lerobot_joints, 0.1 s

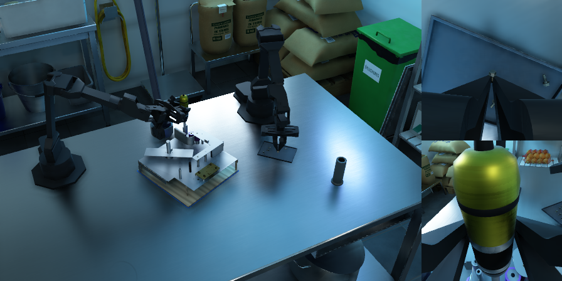R joints 61 10 103 82 46 78, 178 49 225, -33 87 -36, 93 36 0, 34. L joints 16 4 125 0 51 168, 359 382 31, -1 0 -100, -47 -88 1, 2. Camera 1635 -504 1308, -71 32 -63, 42 91 -1
{"right_j1.pos": 61.5, "right_j2.pos": 10.1, "right_j3.pos": 102.5, "right_j4.pos": 82.4, "right_j5.pos": 45.7, "right_j6.pos": 78.5, "right_grip.pos": 52, "left_j1.pos": 16.2, "left_j2.pos": 3.9, "left_j3.pos": 125.1, "left_j4.pos": 0.5, "left_j5.pos": 51.3, "left_j6.pos": 167.8, "left_grip.pos": 3}

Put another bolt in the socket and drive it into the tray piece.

{"right_j1.pos": 61.4, "right_j2.pos": 10.3, "right_j3.pos": 102.5, "right_j4.pos": 82.5, "right_j5.pos": 45.7, "right_j6.pos": 78.4, "right_grip.pos": 44, "left_j1.pos": 16.3, "left_j2.pos": 2.5, "left_j3.pos": 124.8, "left_j4.pos": 3.5, "left_j5.pos": 54.7, "left_j6.pos": 163.3, "left_grip.pos": 0}
